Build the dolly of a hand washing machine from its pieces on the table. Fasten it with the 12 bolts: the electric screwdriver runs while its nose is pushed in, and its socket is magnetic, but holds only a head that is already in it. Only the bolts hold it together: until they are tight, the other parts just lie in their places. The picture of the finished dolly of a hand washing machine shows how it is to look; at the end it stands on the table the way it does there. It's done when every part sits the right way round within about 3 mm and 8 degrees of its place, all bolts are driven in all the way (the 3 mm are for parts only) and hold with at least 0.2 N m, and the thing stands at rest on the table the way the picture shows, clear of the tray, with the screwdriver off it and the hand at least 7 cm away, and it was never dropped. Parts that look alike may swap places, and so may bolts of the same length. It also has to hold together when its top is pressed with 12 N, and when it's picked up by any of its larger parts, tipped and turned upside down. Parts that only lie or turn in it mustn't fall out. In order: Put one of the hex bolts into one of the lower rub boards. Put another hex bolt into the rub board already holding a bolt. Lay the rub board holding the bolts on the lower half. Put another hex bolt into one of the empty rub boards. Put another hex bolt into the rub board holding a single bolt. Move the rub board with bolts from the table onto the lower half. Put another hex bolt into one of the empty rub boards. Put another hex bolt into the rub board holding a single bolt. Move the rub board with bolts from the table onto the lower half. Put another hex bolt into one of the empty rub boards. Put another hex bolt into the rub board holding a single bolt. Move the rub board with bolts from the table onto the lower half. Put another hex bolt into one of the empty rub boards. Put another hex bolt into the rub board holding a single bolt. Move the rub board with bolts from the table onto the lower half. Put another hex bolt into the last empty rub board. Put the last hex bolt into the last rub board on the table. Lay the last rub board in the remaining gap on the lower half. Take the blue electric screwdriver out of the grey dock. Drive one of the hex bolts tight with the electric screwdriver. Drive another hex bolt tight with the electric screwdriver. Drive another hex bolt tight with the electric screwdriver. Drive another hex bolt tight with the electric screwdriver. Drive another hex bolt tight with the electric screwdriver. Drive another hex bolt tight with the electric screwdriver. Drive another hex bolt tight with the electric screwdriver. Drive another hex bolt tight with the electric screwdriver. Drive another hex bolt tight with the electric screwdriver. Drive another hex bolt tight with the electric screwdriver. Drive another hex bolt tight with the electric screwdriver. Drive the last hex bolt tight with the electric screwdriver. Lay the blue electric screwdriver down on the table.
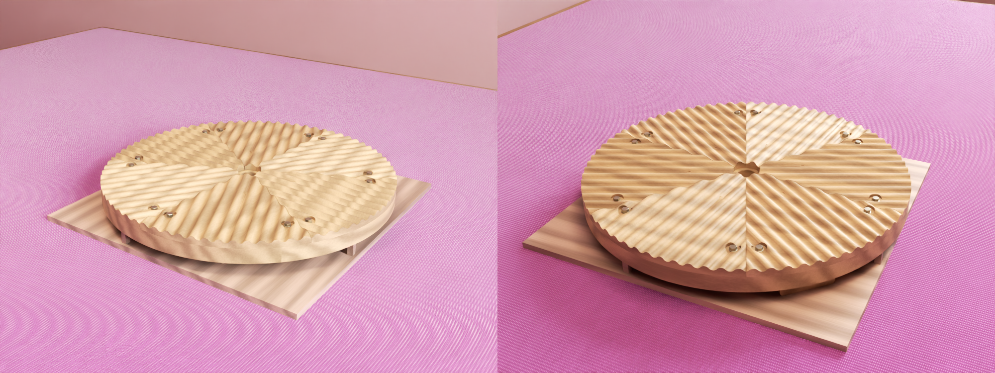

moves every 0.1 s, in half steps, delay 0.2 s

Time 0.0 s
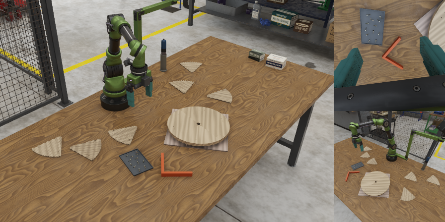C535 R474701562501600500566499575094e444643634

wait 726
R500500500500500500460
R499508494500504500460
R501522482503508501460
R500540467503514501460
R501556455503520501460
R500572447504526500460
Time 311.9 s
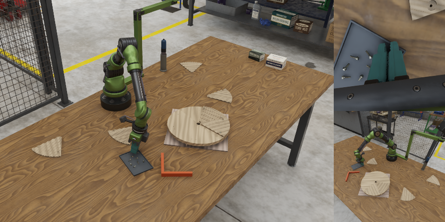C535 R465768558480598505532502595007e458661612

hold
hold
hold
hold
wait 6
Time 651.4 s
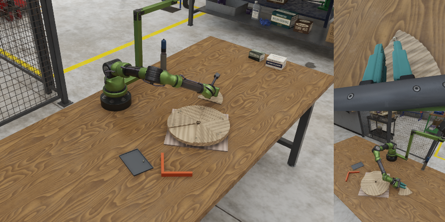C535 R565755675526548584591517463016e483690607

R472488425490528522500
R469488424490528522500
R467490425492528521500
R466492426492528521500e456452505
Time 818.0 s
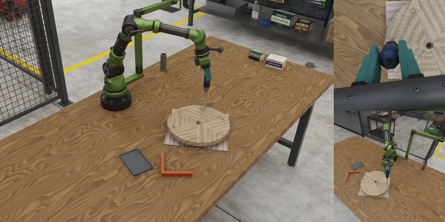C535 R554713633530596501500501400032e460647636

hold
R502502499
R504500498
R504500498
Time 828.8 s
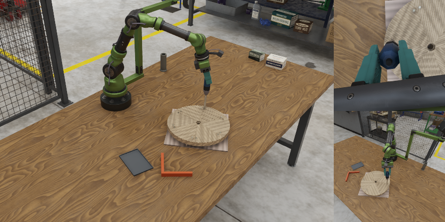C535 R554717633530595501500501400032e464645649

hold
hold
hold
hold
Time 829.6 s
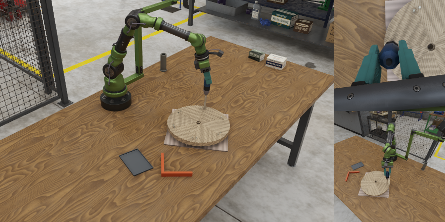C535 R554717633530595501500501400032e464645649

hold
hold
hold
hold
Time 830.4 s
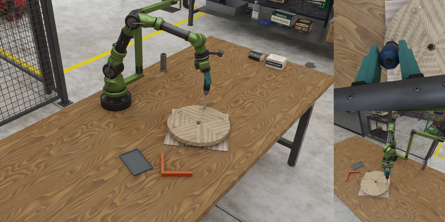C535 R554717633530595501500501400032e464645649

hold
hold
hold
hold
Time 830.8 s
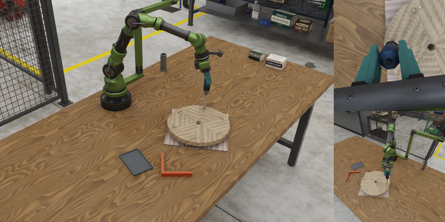C535 R554717633530595501500501400032e464645649

hold
hold
hold
hold
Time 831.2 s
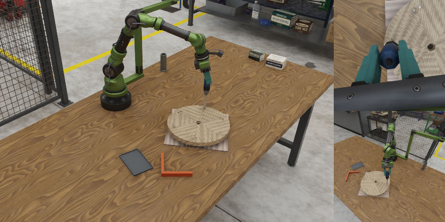C535 R554717633530595501500501400032e464645649

hold
hold
hold
hold
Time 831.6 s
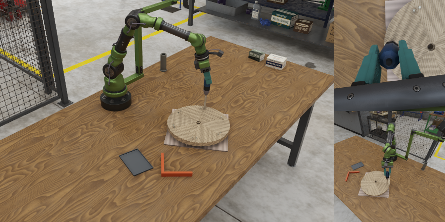C535 R554717633530595501500501400032e464645649

hold
hold
hold
hold
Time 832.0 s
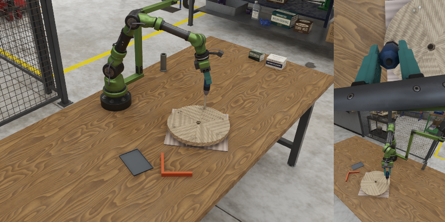C535 R554717633530595501500501400032e464645649

hold
hold
hold
hold
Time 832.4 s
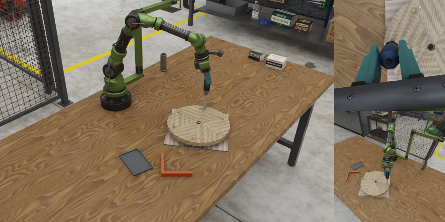C535 R554717633530595501500501400032e464645649

hold
hold
hold
hold
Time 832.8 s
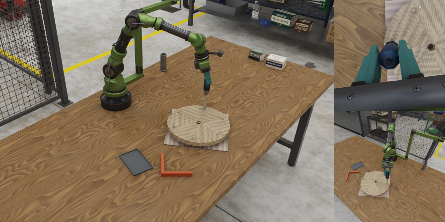C535 R554717633530595501500501400032e464645649

R500504500
R500490500
R496482502
R488480503
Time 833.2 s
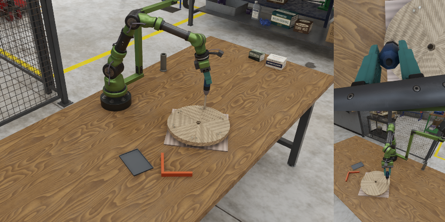C535 R554717633530595501500501400032e463645649

R481480507
R477492506
R480498505
R490500502
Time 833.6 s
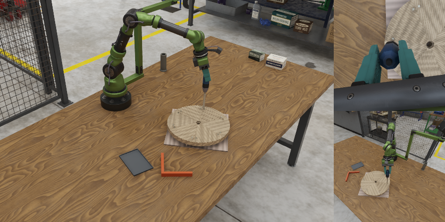C535 R552713634530595501500501400032e459643651

hold
hold
hold
hold
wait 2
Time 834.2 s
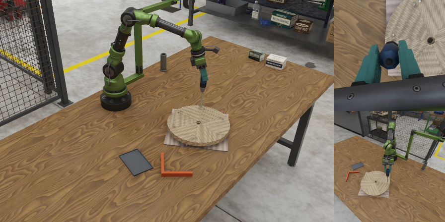C535 R550714634530595501500501400032e458643651

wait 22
R498500501
hold
R499502503
R500504500
hold
R497502497
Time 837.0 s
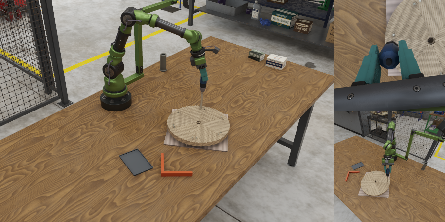C535 R550714635530595501500501400032e458642651

hold
R497502497
hold
R500504500
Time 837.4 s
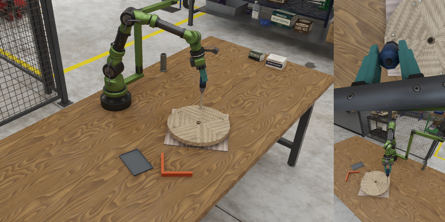C535 R549714634531595501500501400032e458642651

R500506500
R500510500
R500512500
R500512500
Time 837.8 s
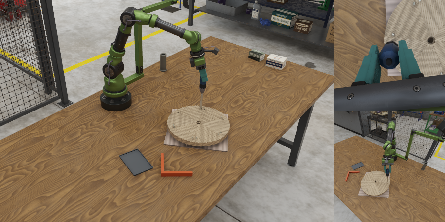C535 R549715634530595501500501400032e458642651

hold
hold
hold
hold
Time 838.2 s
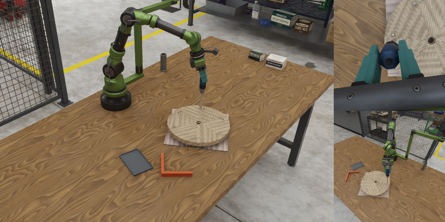C535 R549716634530595501500501400032e458642651

hold
hold
hold
hold
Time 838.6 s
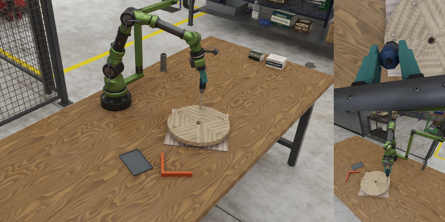C535 R549716634530595501500501400032e458642651

hold
hold
hold
hold
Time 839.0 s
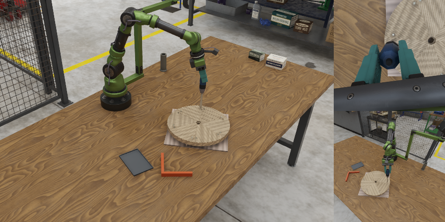C535 R549716634530595501500501400032e458642651

hold
hold
hold
hold
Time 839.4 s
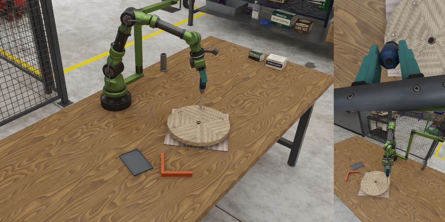C535 R549716634530595501500501400032e458642651

hold
hold
R500510500
hold
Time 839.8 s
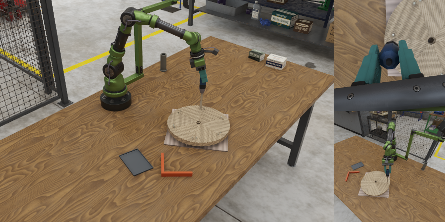C535 R549716634530595501500501400032e458642651

R500510500
R500510500
R500512500
hold
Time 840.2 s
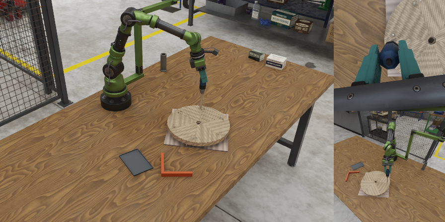C535 R549716634530595501500501400032e459643651

hold
R498510501
hold
R500512500
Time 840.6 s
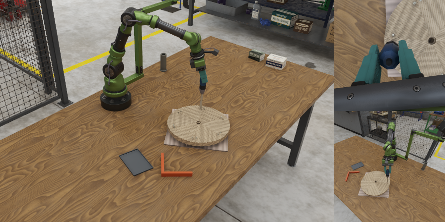C535 R549716634530595501500501400032e458643651

R500512500
hold
hold
R500512500
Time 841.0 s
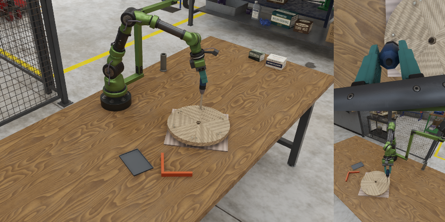C535 R549717634530595501500501400032e459643651

hold
hold
R498512501
hold
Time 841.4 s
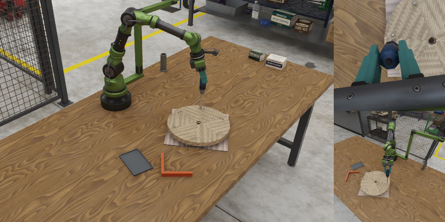C535 R549717634530595501500501400032e459643651

R500512500
R500512500
hold
hold
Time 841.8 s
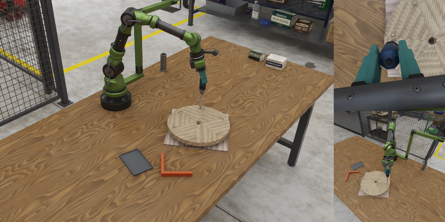C535 R549717634530595501500501400032e459643651

R500512500
R500514500
hold
hold
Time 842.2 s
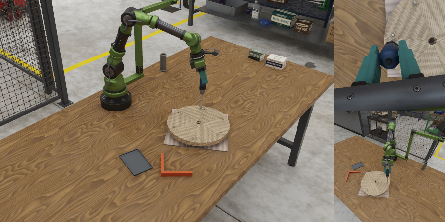C535 R549717634530595501500501400032e459643651

hold
hold
R498514501
hold
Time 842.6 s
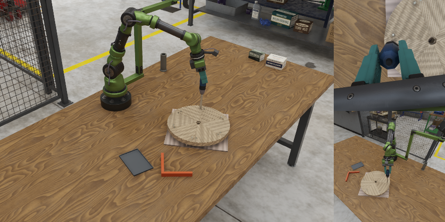C535 R549717634530595501500501400032e459643651

hold
R500514500
hold
hold
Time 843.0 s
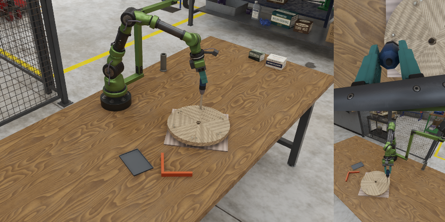C535 R549717634531595501501501400032e459643651

hold
hold
hold
hold
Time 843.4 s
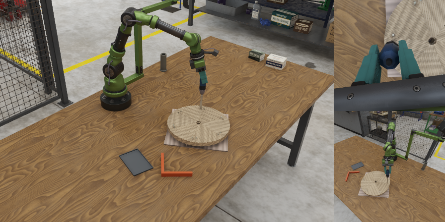C535 R549717634530595501500501400032e459643651

R500512500
hold
hold
hold
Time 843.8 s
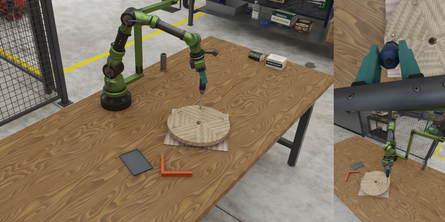C535 R549717634530595501500501400032e459643651

hold
hold
hold
hold
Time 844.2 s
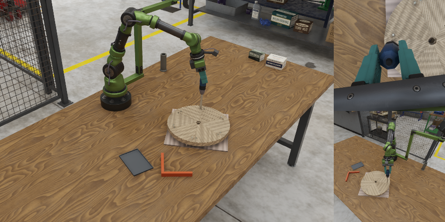C535 R549717634530595501500501400032e459643651

Re511502528
hold
hold
hold
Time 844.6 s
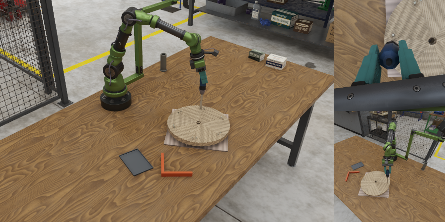C535 R549717634530595501500501400032e460643655

hold
hold
hold
hold
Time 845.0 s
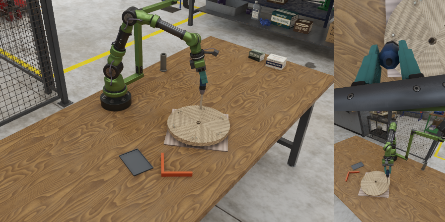C535 R549717634530595501500501400032e460643655

hold
hold
hold
hold
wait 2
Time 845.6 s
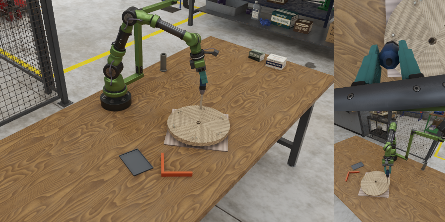C535 R549717634530595501500501400032e460643655

hold
hold
hold
hold
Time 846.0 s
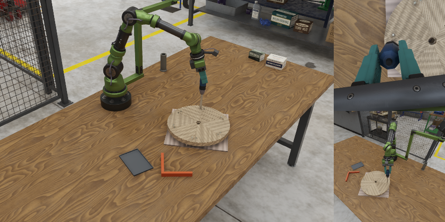C535 R549717634530595501500501400032e460643655

R498508501
R498494501
R495480498
R485472496
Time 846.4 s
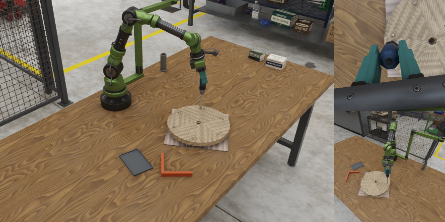C535 R549717634531595501500501400032e459642655

R465468490501498502500
R442482485500494500500
R425496480500492500500
R418500476500492500500
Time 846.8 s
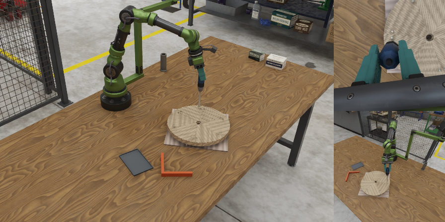C535 R544712633530595501501501400032e452640656

R421500477500494500500
R427498481501494502500
R438498485501494502500
R455500488
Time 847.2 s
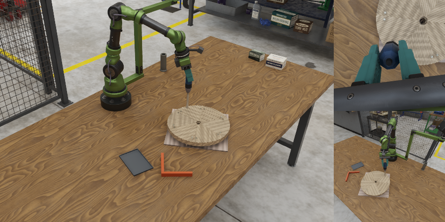C535 R527712628531595503506501400032e439638658

R470500492500498500500
hold
hold
hold
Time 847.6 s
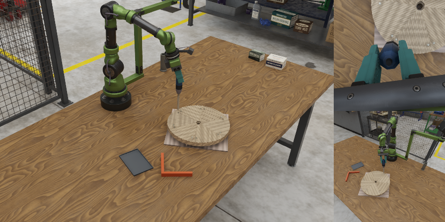C535 R518712626530595504509501400032e434638659

hold
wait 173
R502500499
R512502501
R521504502
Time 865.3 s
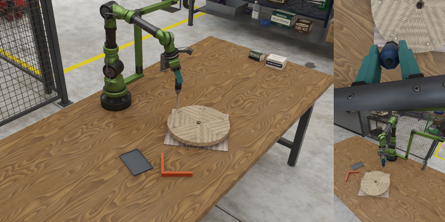C535 R518712626530595504509501400032e435638659

R521504503
R519504502
hold
hold
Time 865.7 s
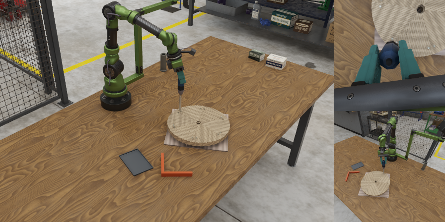C535 R523713627530595504509501400032e438638658

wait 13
R500500500
R500502500
R500506500
R500506500
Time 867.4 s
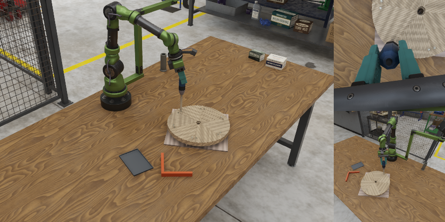C535 R523714627530595504509501400032e439638658

R500504500
R500506500
R500508500
R500510500
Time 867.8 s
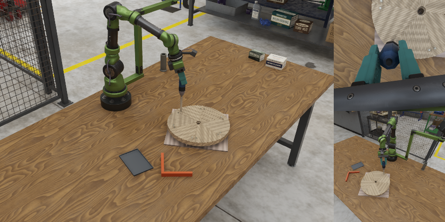C535 R523715627530595504509501400032e439638658

R498512501
R498512501
hold
hold
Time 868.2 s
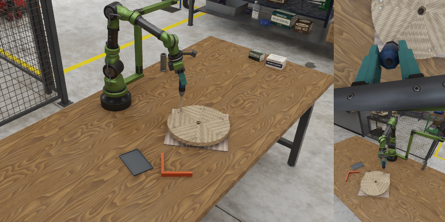C535 R523716627531595504509501400032e439638658

hold
hold
hold
hold
